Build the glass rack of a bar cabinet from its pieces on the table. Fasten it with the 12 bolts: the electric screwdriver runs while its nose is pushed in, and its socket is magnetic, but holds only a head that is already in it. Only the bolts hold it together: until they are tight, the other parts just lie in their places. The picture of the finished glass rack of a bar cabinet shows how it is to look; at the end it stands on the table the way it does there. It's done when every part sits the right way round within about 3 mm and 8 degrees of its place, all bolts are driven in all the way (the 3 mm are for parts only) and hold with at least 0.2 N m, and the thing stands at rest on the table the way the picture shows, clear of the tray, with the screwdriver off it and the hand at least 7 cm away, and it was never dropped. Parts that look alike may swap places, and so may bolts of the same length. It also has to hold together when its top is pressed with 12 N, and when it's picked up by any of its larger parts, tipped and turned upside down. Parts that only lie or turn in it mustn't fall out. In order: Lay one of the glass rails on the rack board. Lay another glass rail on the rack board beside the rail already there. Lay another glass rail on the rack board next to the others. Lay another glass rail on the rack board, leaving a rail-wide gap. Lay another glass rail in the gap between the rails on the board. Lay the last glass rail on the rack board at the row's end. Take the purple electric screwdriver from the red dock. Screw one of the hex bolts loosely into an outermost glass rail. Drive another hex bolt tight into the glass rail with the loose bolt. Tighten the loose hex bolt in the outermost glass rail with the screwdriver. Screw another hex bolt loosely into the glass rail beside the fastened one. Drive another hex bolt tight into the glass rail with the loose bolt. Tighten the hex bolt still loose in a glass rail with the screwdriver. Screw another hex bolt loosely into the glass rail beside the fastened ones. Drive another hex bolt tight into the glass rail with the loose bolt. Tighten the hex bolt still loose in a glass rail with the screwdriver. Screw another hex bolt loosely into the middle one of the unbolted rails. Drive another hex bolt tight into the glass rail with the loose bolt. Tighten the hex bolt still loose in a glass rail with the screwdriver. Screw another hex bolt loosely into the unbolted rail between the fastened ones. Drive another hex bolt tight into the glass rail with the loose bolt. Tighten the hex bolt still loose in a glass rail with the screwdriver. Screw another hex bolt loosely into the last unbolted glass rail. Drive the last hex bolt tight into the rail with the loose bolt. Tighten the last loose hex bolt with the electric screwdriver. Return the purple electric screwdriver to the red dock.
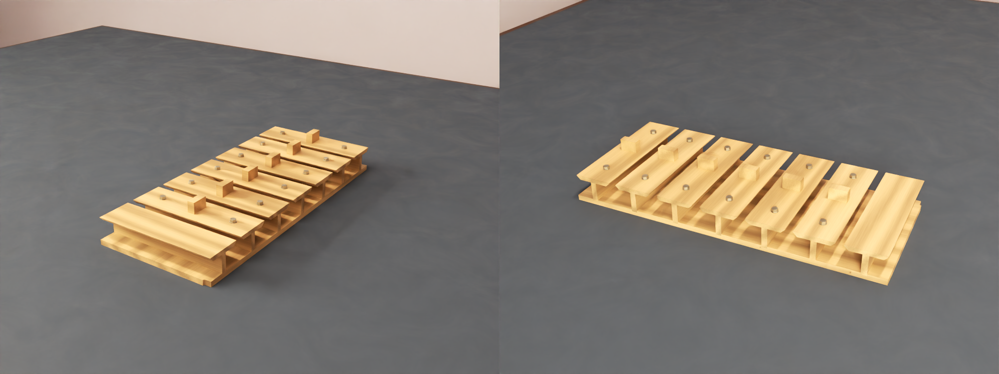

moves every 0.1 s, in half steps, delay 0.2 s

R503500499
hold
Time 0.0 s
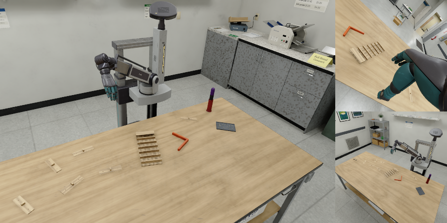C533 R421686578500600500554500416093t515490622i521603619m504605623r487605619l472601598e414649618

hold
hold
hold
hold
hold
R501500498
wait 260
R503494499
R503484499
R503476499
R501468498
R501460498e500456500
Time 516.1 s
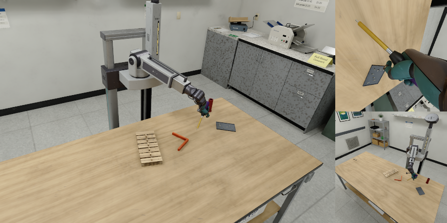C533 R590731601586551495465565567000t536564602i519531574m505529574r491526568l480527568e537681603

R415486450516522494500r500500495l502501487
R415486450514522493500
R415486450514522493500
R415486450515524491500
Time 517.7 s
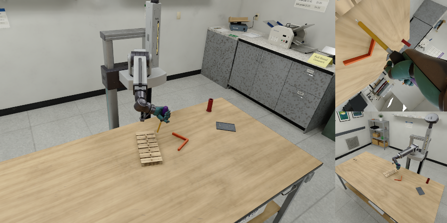C533 R515718557583527451539533586000t535565602i519532573m505529574r492526568l480528568e460686581

R419486451502520484500
R420486452501518483500t497503499
R421488450500518485500
R428494455499516487500r499500495
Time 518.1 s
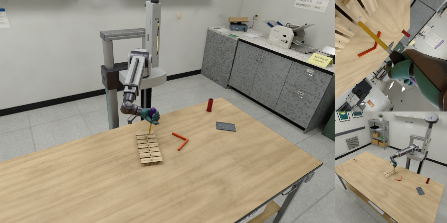C533 R496715546578517440556525579000t535565602i519532574m505529574r492526568l481528568e443689577

R447510465499512491500t497503498
R468524478500508494500i501498495
R488524488
R499518497
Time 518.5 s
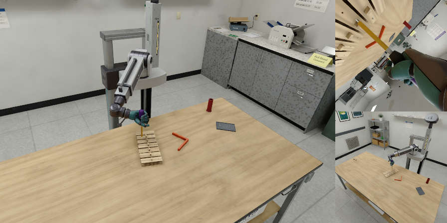C533 R482715537573509432565519573000t535565602i519532574m505529574r492526568l481528568e432695574

hold
R503502499
hold
hold
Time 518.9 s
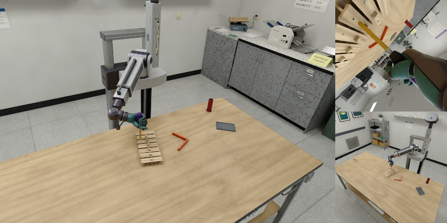C533 R481718536572509432566519572000t535566602i519531574m505529574r492526568l480528568e432697574

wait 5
Rt497502499
hold
hold
Rl502501488
Rr500500494
Ri502499495
hold
hold
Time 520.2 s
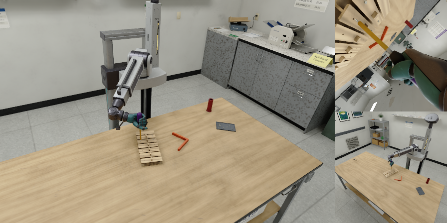C533 R481718536572509432566519572000t534565602i519531574m505529574r492526568l480528568e432697574

hold
Rt498503498
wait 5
Rt498502499
hold
hold
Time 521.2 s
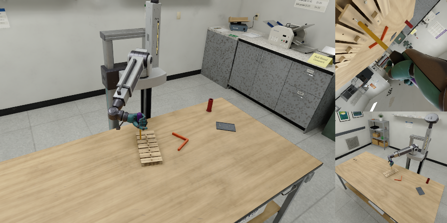C533 R481718536572509432566519572000t535565601i519531574m505529574r492526568l480528568e432697574

Rt498502499
hold
Rt499502499r499499495l501501487
hold
hold
Ri501499495l502501487
Rr500500495
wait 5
Ri500499495
hold
Rr500501495
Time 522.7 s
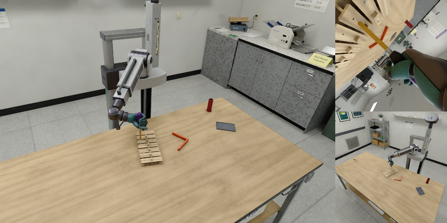C533 R481718536572509432566519572000t536565601i519531573m505529574r492526568l480528568e432697574

hold
Rt499502500
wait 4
R501502498t498503498
R502504496
R502504494i501499495l502501486
R502502496
hold
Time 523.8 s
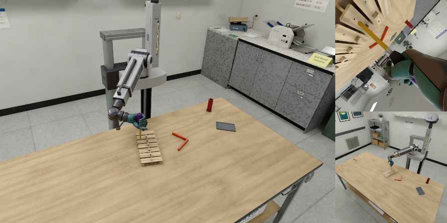C533 R481719536572509432566519573000t536565602i519531573m505529574r492526568l480528568e432698573

hold
hold
hold
hold
Rt498503498
hold
hold
Rr500500495
hold
Ri502498496
hold
hold
Rt498501500
Rt498500500i501499495
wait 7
Ri500499495
hold
hold
hold
hold
Rt498502500
Ri501500495
Rt497502500
Rr500499495
Rt497503499
Ri501499496
Rr500500495
hold
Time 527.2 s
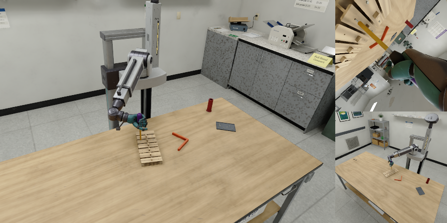C533 R481719536572509432566519572000t535565602i519532573m505529574r492526568l480528568e432698573

Rt497503498
hold
R501502498
R501506498
R501506498
Ri502499496
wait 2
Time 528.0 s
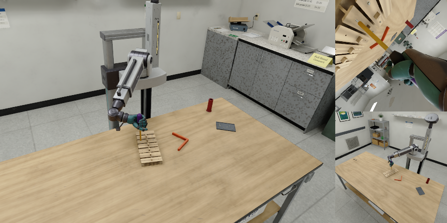C533 R481720536572509432566519572000t535565602i519532574m505529574r492526568l480528568e432699573

Rr500501495
Rt497503498
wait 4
Rr499500495
hold
Ri501498495
hold
hold
Rr500500495l503501485
Rt497502499
hold
Ri502499495l502501485
hold
hold
Rt498502499
hold
hold
Rl502500486
hold
Rr500500495
hold
Rt498503499
Rl502501486
Rt499503499
hold
hold
R501502498t498502499
R501504498t498501500
R501504498t499500500
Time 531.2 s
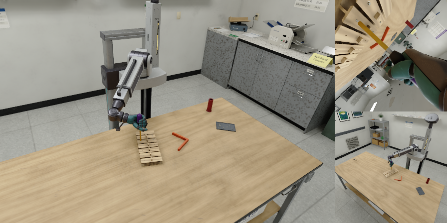C533 R481720536572509432566519572000t536565602i519531574m505529574r492526568l480527567e432699573

Ri501499495
R503502499
hold
R500502500
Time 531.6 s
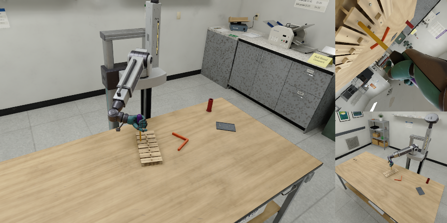C533 R481721536572509432566519572000t536564602i519531573m505529574r492526568l480527567e432699573

Rt498502499
R501500498
hold
hold
Ri500499495
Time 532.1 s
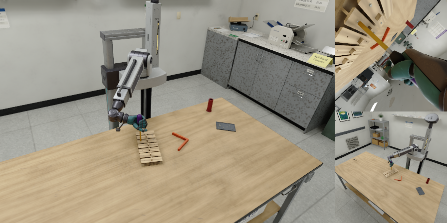C533 R481721536572509432566518572000t535564602i519531573m505529574r492526568l480527567e432700573

hold
hold
hold
Rt498502499
Rt497502499
hold
hold
hold
Rt497502499i501499496
Rt497503499l503501486
hold
hold
Rl502501486
Rt498503498i502499496
hold
hold
hold
Rt497503498r500500496
hold
hold
hold
Rl502501487
hold
Rt497503499
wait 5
R501502498
R501504498
R503506499
R503508499t497502499
R501508498t498502499l501501487
Ri501499495
hold
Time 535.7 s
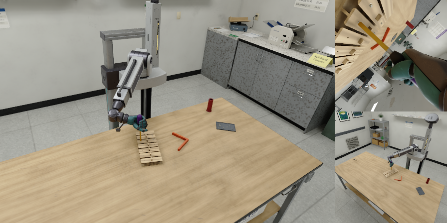C533 R481722536572510432566519573000t534565602i519531574m505529574r492526568l480528567e432700573

R501506498t499501500
Rl502501487
hold
R500504500498500499500t499501500
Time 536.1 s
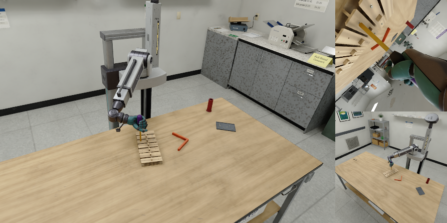C533 R481722536572510432566519573000t535565602i519531574m505529574r492526568l480527567e432700573

Rl503501486
R501504498t499501499r501500495
hold
R501506498
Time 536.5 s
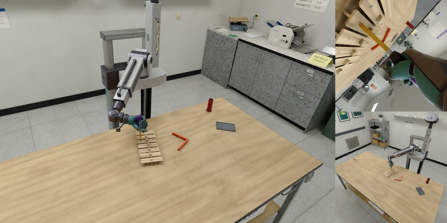C533 R481722536572510432566519573000t536564603i519531574m505529574r492526568l480527567e432700573

Ri502500495r500500495
hold
hold
hold
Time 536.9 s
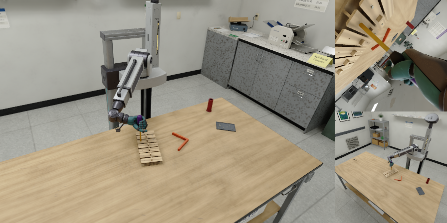C533 R481723536572510432566519573000t536564602i519532573m505529574r492526568l480528567e432700573

Ri501499495
R498506499
hold
hold
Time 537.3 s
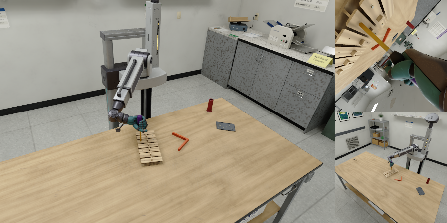C533 R481723536572510432566519573000t536564602i519532573m505529574r492526568l480528567e432700573

R501500498500500500500l502501486
hold
hold
hold
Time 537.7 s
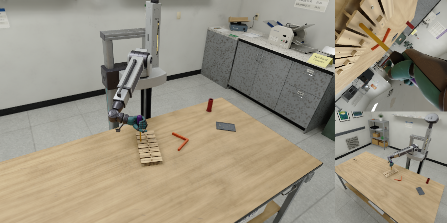C533 R481723536572510432566519573000t536564602i519532574m505529574r492526568l480528567e432700573

hold
hold
Ri500499495
hold
hold
hold
hold
hold
Rr499500495
hold
hold
hold
hold
Ri501498495r501501495
Rl503501486
hold
hold
hold
Rr500500495
Ri501499495
hold
hold
Rl502501486
hold
hold
hold
Ri502500495
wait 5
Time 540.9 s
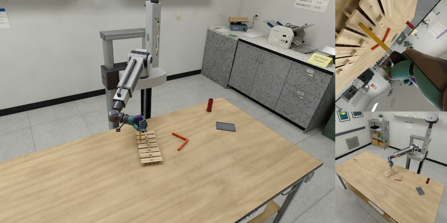C533 R481723536572510432566519573000t536564602i519532574m505529574r492526568l480527567e432700573

hold
Ri501499495
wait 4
Ri500499495
hold
hold
hold
R501504498498500499500
hold
Ri501499496
R501506498
hold
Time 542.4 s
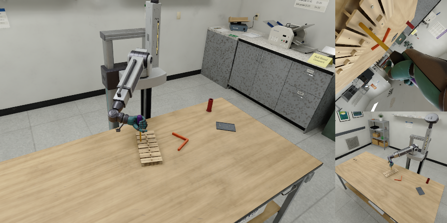C533 R481723536572510431566519572000t536564602i519532573m505529574r492526568l480527567e432700573

R501506498
hold
hold
hold
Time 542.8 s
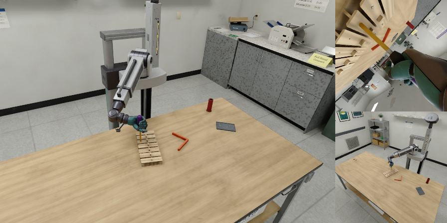C533 R481723536572510431566519573000t536564602i519531573m505529574r492526568l480527567e432700573

hold
Rl503501486
R500506500
hold
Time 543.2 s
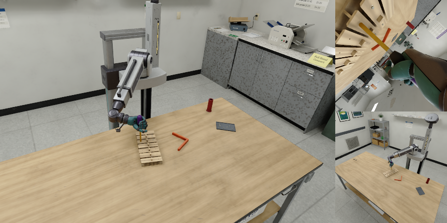C533 R481723536572510431566519573000t536564602i519531573m505529574r492526568l480527567e432701573

hold
hold
hold
R499506497l502501486
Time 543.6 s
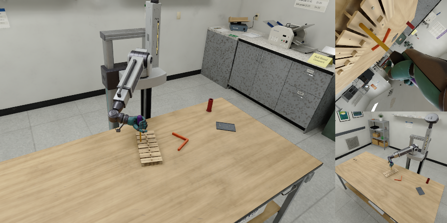C533 R481723536572510431566519572000t536564602i519531574m505529574r492526568l480528567e432701573

R499506497r500499495
hold
hold
Rt498502499
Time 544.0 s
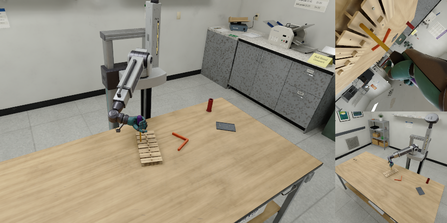C533 R481724536572510432566519573000t536564602i519531574m505529574r491526569l480528568e432701573

Rt497502499
Rr500500494
Rt497503499l503501485
hold
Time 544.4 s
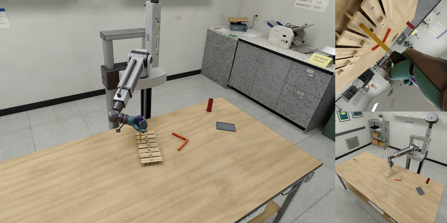C533 R481724536572510432566519573000t535565602i519531574m505529574r491526568l480527567e432701573

Ri502499495
hold
hold
hold
Rt497503499l502500485
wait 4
Rt497504498l503501485
Rr501500494
hold
R501506498
Rt497503497i501499494
hold
hold
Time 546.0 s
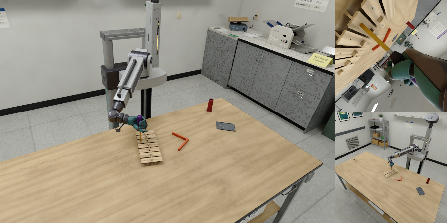C533 R481724536572510432566519573000t534566601i519532574m505529574r492526568l480527567e432701573

hold
Rt497503499
Rr500501495
Rt497502500
hold
hold
hold
Rr500500494
Rt498503499
hold
hold
hold
hold
Ri502498494
hold
hold
Rt498503498
hold
hold
Rt498503498
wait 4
